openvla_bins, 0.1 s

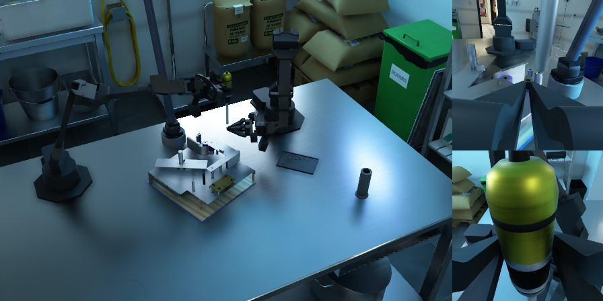R 8 -227 1852, 80 -5 60, 53 52 -67, 34. L 14 -81 1952, -99 10 10, 2 -63 78, 2. Camera 1308, -1 -78 -63

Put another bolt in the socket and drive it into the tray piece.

128 128 128 128 128 128 113 128 126 129 128 128 128 6
